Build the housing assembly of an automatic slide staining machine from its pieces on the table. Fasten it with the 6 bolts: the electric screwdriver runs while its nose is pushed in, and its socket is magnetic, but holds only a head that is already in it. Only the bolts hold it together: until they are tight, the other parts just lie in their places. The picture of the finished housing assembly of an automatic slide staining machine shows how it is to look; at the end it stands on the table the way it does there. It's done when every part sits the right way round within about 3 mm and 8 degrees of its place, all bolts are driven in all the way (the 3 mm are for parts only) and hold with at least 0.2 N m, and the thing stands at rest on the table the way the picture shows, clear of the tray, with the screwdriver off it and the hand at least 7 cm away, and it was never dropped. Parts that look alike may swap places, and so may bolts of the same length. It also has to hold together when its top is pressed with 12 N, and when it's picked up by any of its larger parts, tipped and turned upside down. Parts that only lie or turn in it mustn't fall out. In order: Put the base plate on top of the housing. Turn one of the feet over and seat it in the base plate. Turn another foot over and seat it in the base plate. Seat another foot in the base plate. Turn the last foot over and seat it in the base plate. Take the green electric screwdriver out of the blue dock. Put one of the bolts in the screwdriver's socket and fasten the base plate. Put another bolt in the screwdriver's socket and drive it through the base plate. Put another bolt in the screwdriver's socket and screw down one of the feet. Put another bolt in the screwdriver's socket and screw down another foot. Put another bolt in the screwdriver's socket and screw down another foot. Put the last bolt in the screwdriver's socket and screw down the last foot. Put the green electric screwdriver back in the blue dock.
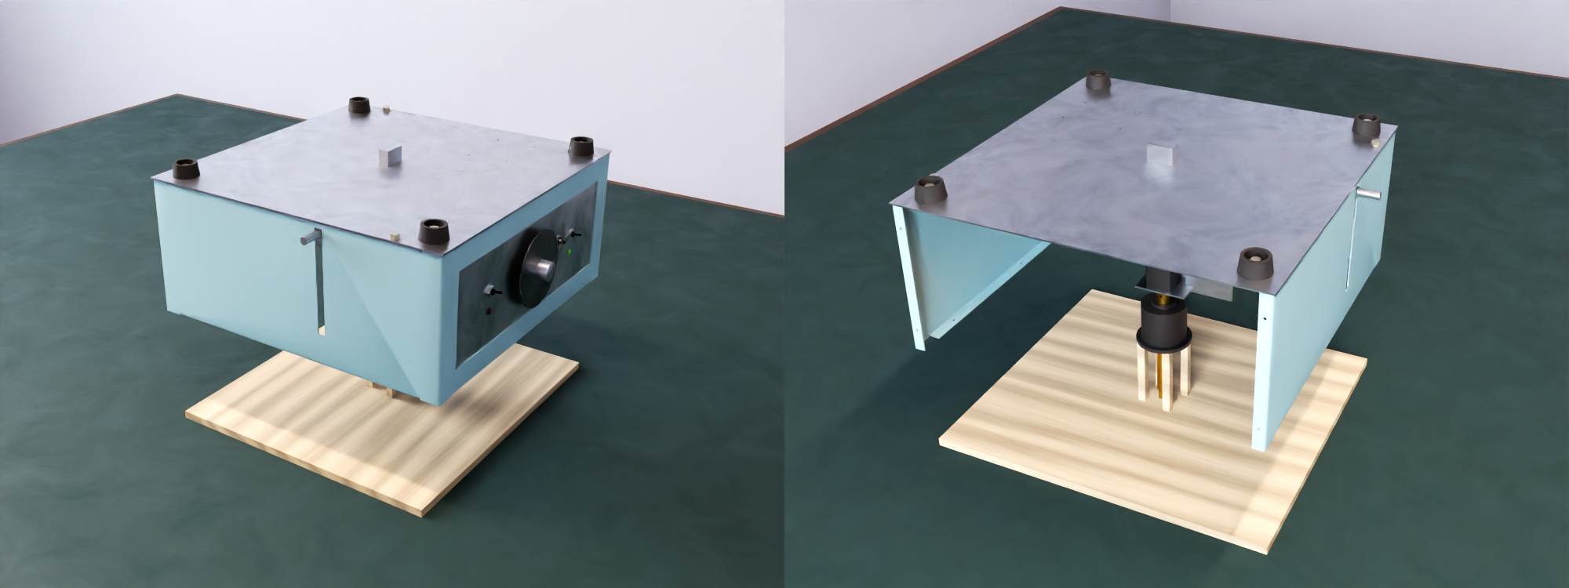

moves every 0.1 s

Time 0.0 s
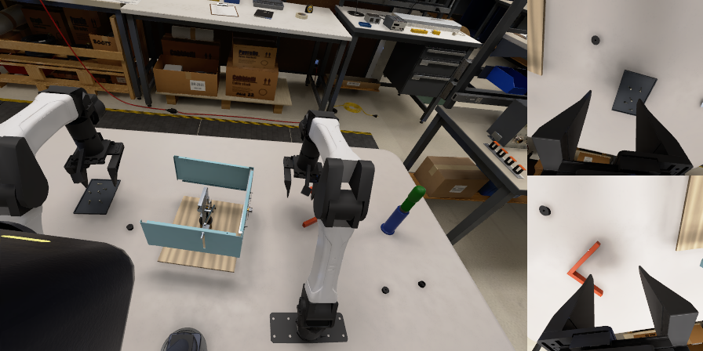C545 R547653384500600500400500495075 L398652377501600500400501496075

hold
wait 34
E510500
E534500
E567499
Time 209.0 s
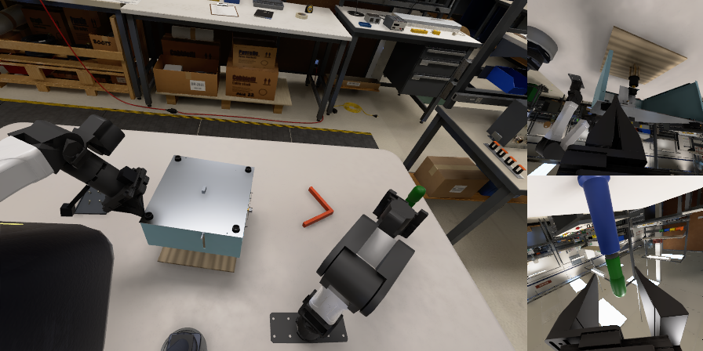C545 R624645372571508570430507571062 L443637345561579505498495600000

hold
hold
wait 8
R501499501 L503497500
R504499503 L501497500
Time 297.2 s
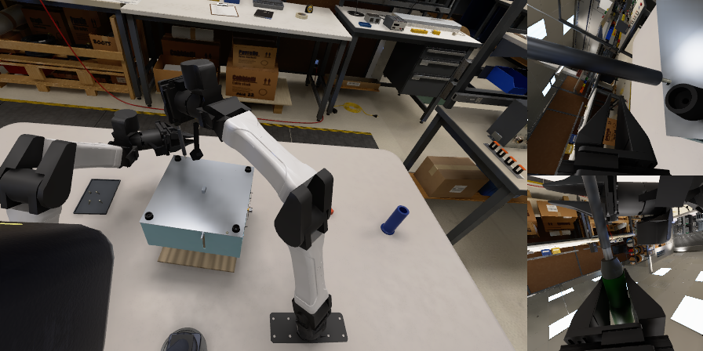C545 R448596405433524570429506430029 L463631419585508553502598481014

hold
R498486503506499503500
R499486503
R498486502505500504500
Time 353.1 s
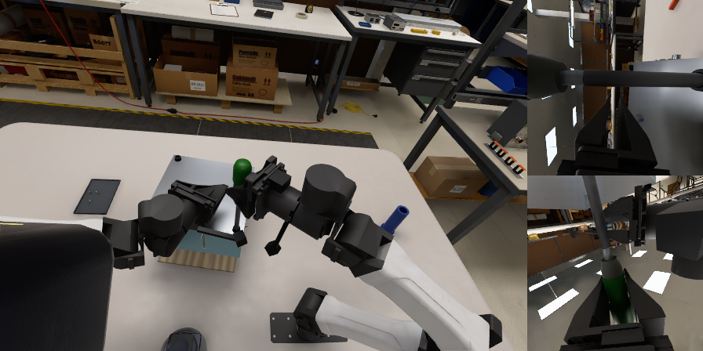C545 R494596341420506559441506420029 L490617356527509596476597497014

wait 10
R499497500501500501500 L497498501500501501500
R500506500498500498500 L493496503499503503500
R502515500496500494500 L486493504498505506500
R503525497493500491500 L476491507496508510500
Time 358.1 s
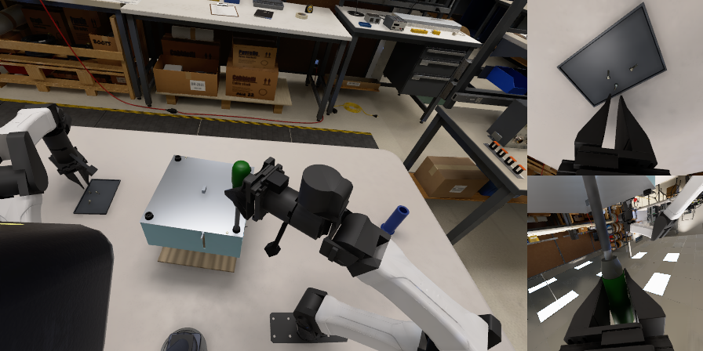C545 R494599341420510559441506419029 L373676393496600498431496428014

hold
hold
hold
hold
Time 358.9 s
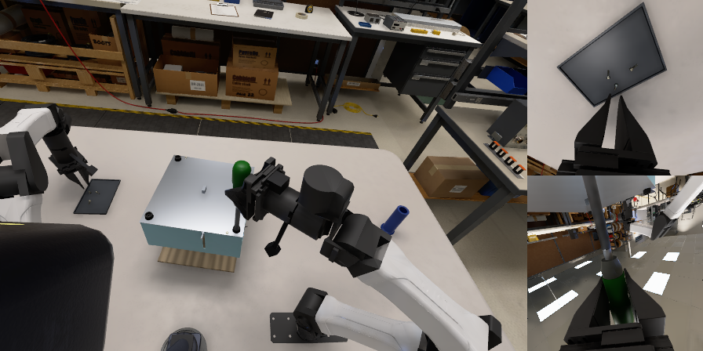C545 R494598341419508559442506419029 L373676393496600498431496428014

R501499501500501500500
R501500501
hold
hold
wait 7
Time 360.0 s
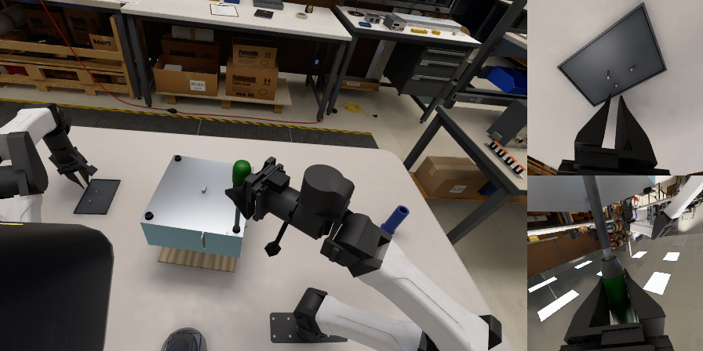C545 R494597341420507559441506419029 L373676393496600498431496428014

hold
hold
hold
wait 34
L500501499500500500497
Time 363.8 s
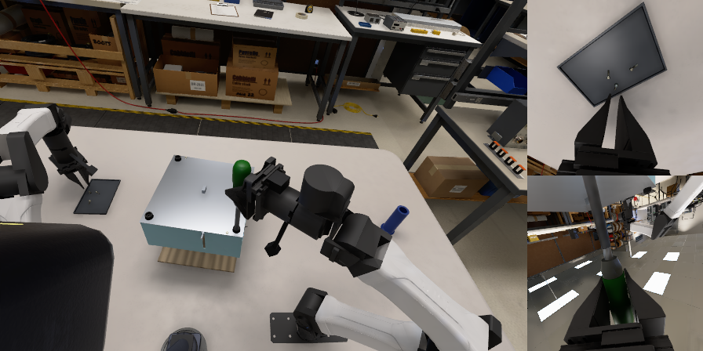C545 R494597341420507559441506419029 L373676393496600498431496428014

L501502499500501500500
L502504498499502501500
L503507497499502501500
L505510496500503500500
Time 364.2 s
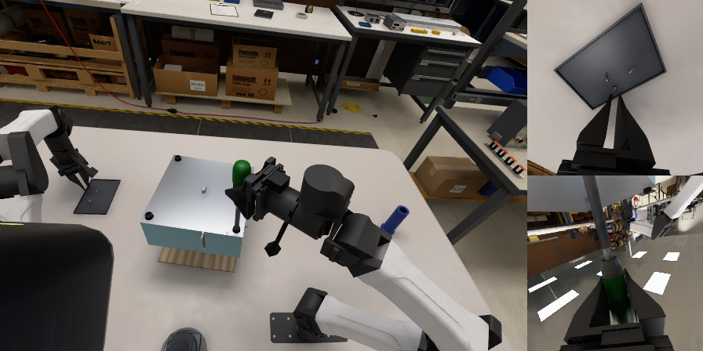C545 R494597341420507559441506419029 L373677393496600497430495429011

L505512496500503500500
L503511498500503500500
L501508499
L500504500
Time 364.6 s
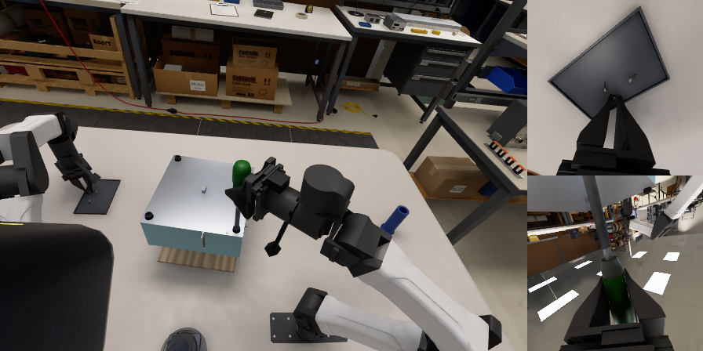C545 R494597341420507559441506419029 L375681392496600497427495432011

hold
L500501500500500500497
hold
L500501500500500501497
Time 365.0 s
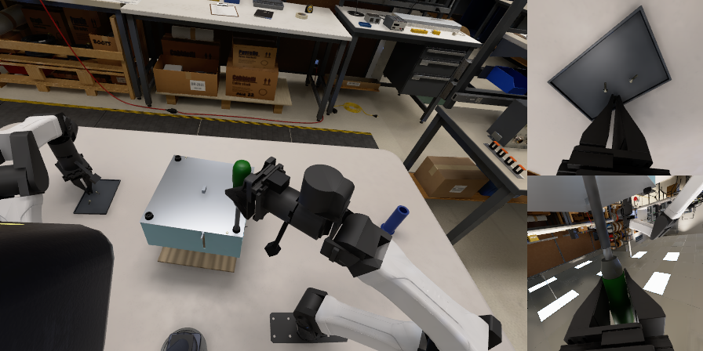C545 R494597341420507559441506419029 L375682392496600497427495432007

hold
L500501499500500500500
L499500499500500500505
L500499499
L500497501
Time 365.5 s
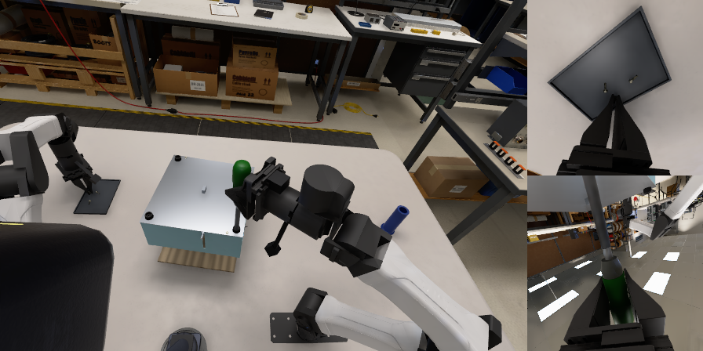C545 R494597341420507559441506419029 L375681392496600497427495432006

L500495502
L503494505
L505496507
L506499509
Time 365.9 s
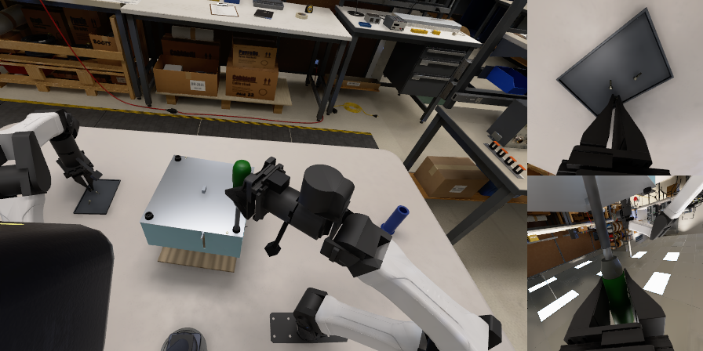C545 R494597341420507559441506419029 L376679394496600497427495432006

L506501508
L505503507
L503504504
L501504502
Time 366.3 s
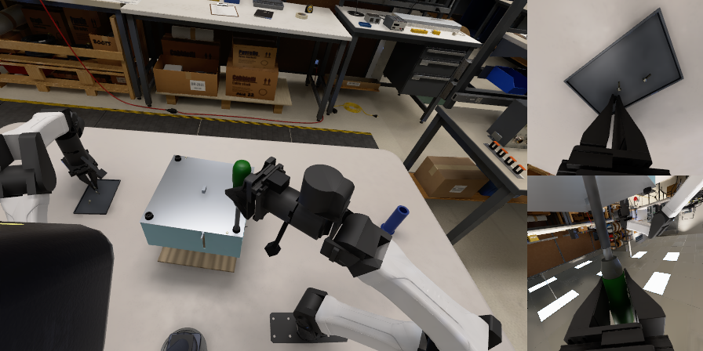C545 R494597341420507559441506419029 L378680396496600497427495432006

L500503501500500500515
L500503500500500500508
hold
L500500500
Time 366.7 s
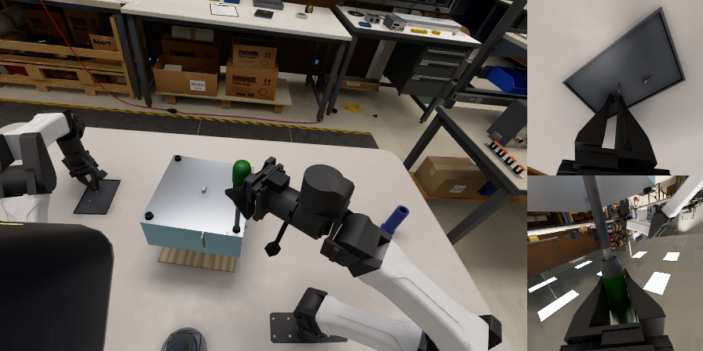C545 R494597341420507559441506419029 L378681396496600497427495432014

L499497502
L498494503
L497492503
L497490503
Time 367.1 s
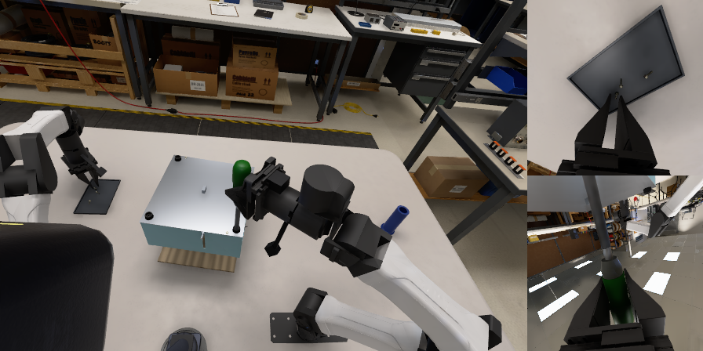C545 R494597341420507559441506419029 L377679397496600497427495432014

L496489503
L496491502
L497494501
L498497500
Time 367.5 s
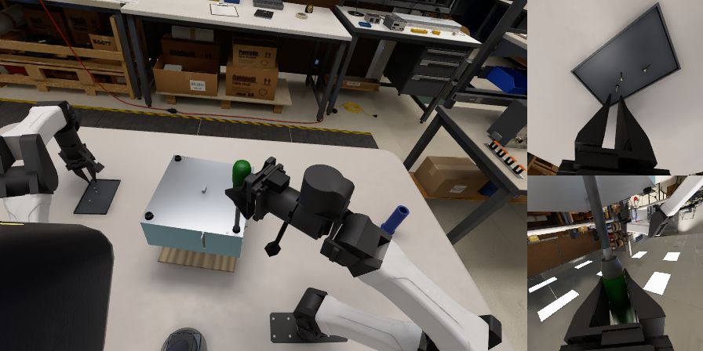C545 R494597341420507559441506419029 L375676398496600497427495432014

hold
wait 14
R500494501501500502500 L500502500500499500500
R499483502503500505500 L499505500
R498477501504500506500 L499509499500498500500
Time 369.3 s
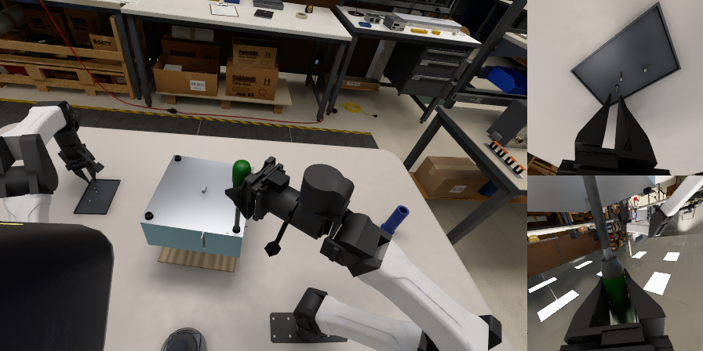C545 R494597341420507559441505419029 L375676398496600498428495431014

R498475501 L500511499500498500500
R499471501 L500512499500498500500
R499467501 L500510499500498500500
R499468502 L500508500
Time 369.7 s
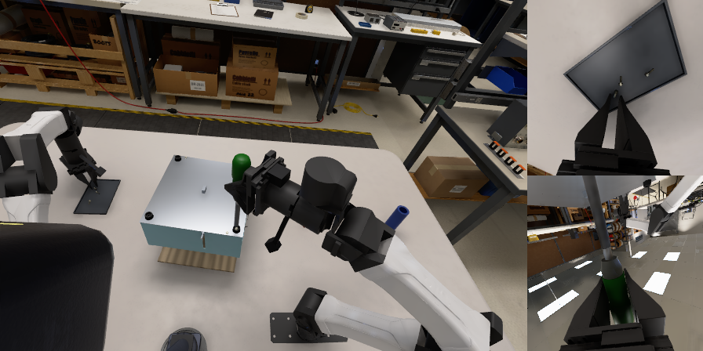C545 R494592341419506559441506419029 L375680398496600497429495429014

R499468501 L500505500
R500470501
R500473501 L500502500
R499479501
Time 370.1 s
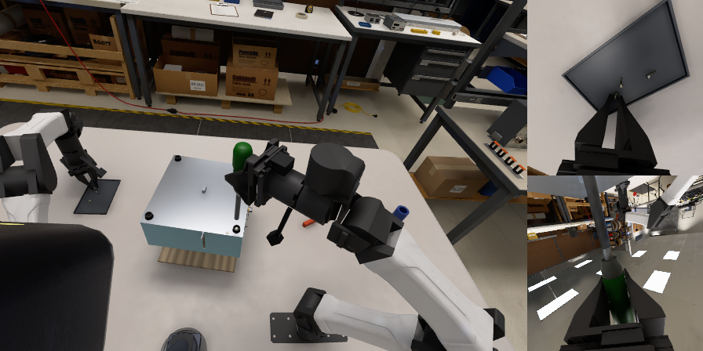C545 R494586341419506559441505419029 L375682398496600497429495429014

R499483501
hold
L500501500500500500486
hold
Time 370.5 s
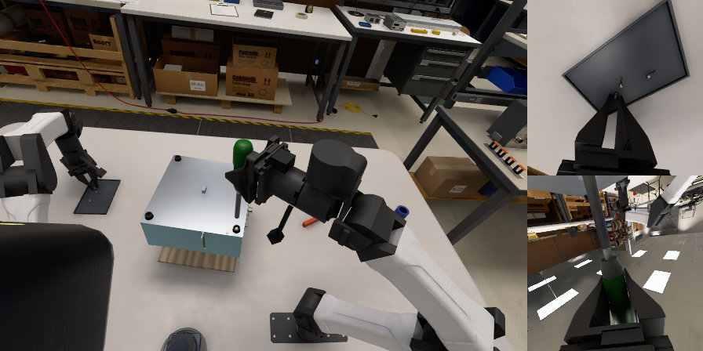C545 R494585341420506559441505419029 L375681398496600497429495429012

hold
hold
hold
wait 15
R497486503 L499500500
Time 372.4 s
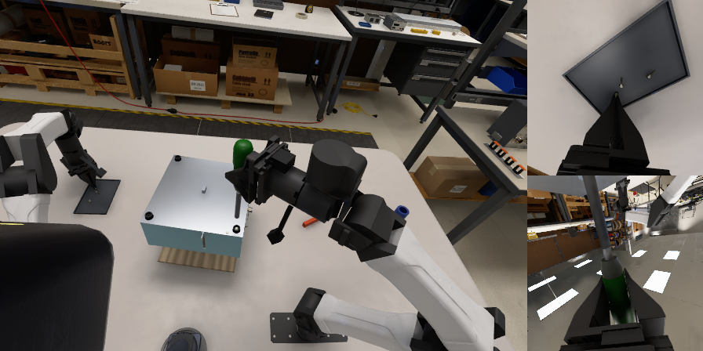C545 R494585341420506559441505419029 L375681398496600497429495429001

R493483506503500506500 L499497501
R486478512502500508500 L500490501500499500500
R477472520502499512500 L503480499500498498500
R469468528501498514500 L509471498500494495500
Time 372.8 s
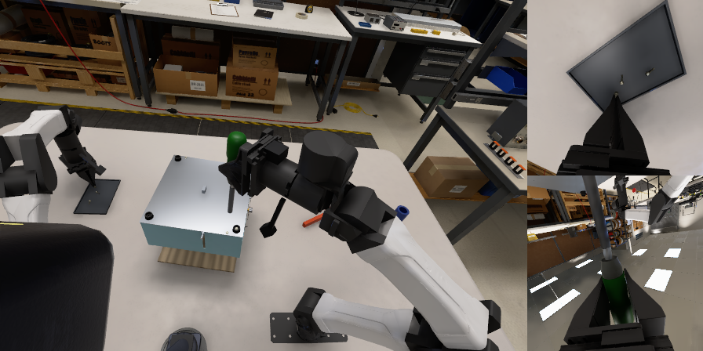C545 R489582345419504559441502419029 L376678398497600497430496429001

R465466534501497515500 L518463498502489490500
R464465538502497516500 L528459500504484485500
R464465540503497517500 L536460504506479480500
R466466542503496517500 L540461508508477476500
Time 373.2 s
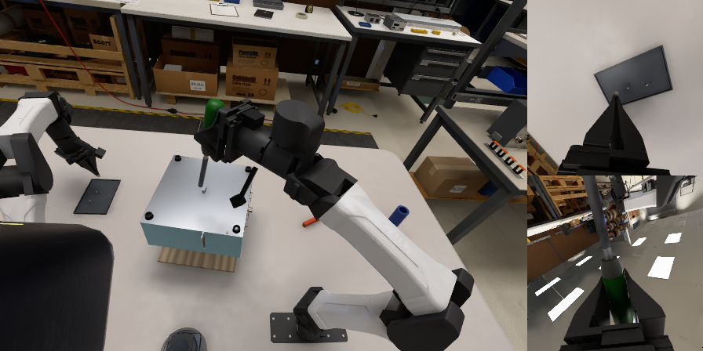C545 R476575358418494556444490417029 L385664399514599504446511417001

R469469542504495516500 L541461510507476474500
R472471543505494517500 L541460510506477473500
R474472544506494517500 L541457508505479472500
R476473544507493518500 L540453505504480471500
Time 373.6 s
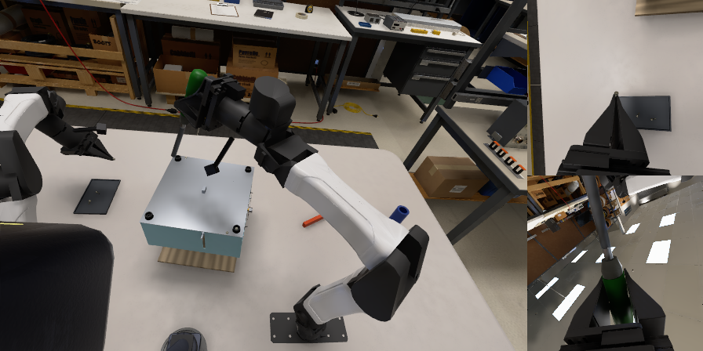C545 R464569374416480551452481414029 L400649403542588522480533408001

R478475543509492518500 L539449502503482470500
R481477540511490518500 L538447498502485469500
R484480536513489517500 L537446494501488469500
R487484530514489516500 L536447490500492471500
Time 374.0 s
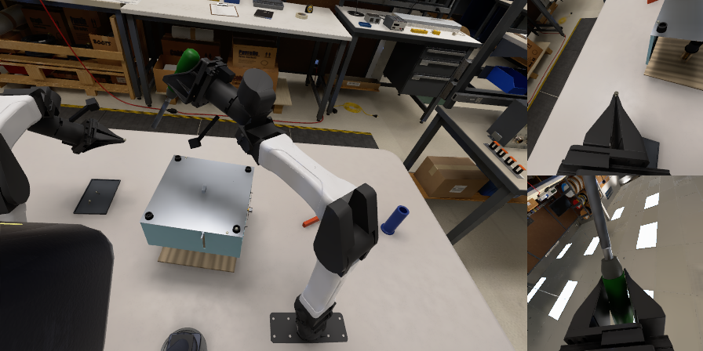C545 R454564390417460538467480408029 L414630404566565538514539409001

R491489525515489514500 L534448488500495475500
R495494518515489513500 L532453488500498480500
R497498510516489512500 L528460490501500486500
R500501504517489511500 L523470493501501492500
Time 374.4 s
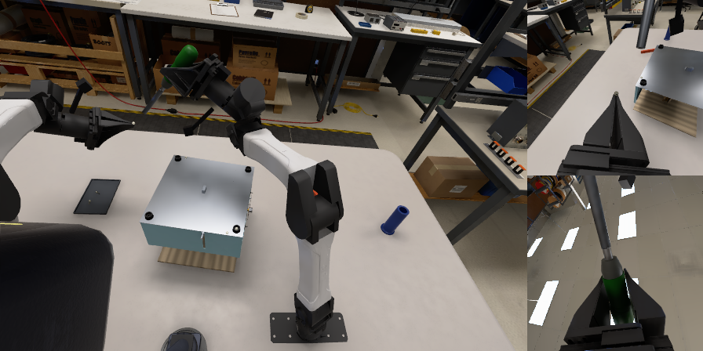C545 R450565399419444519484490402029 L427612400580544542528535410001

R502504498517490510500 L516481497
R504505495515492508500 L509490499
R505504494512494507500 L504495499500500499500
R505500495509497505500
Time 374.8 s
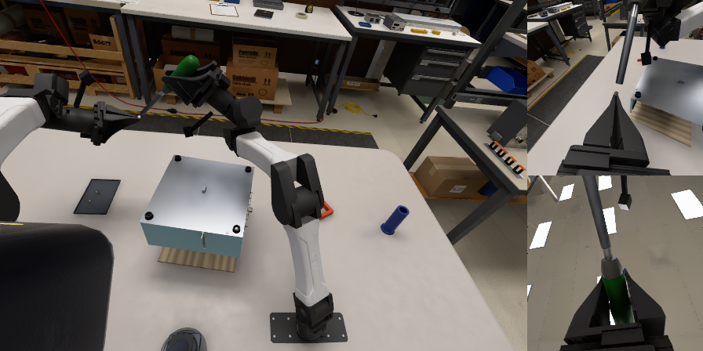C545 R450569399423437501495504400029 L431608400581541541528534410001

R504497496506499504500
hold
hold
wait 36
L502498500
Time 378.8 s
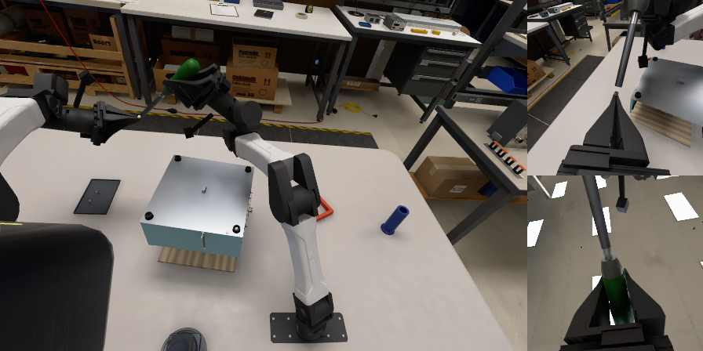C545 R450571398423436496498509400029 L431607400581541541529534410001

L505496500
L506495499
L505495499
R503493498 L503497500
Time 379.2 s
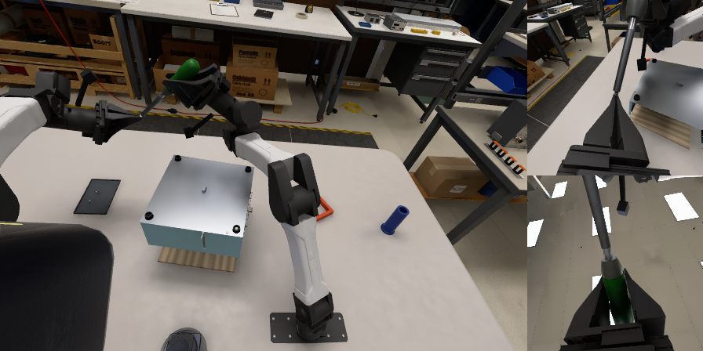C545 R450571398423436496498509400029 L433606399581541541528534410001

R503494498501500503500 L502498500501500500500
R503494499 L503498500
L502500501
L503500500
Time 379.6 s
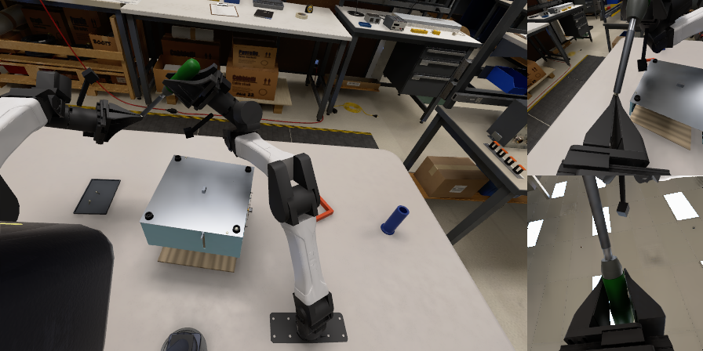C545 R450571398423436496498508400029 L433606400581541542529534411001

L503500498
L503501498500501499500
L502500500
L502499501
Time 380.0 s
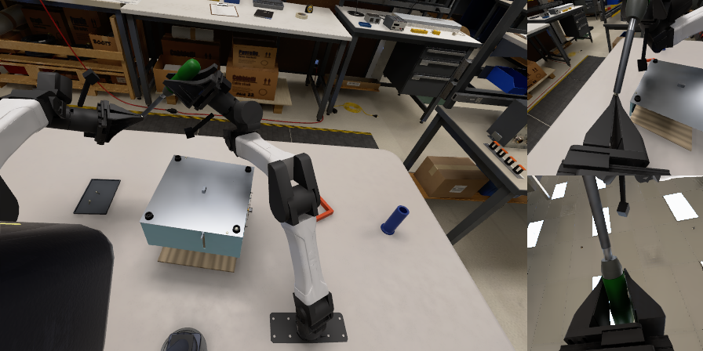C545 R450571398423436496499509400029 L433606400581541542529535411001

R503494499 L502498502
R500493498501502501500 L502497501501501499500
R496493497501502497500 L502497498
R490492496502503492500 L503496496501502499500
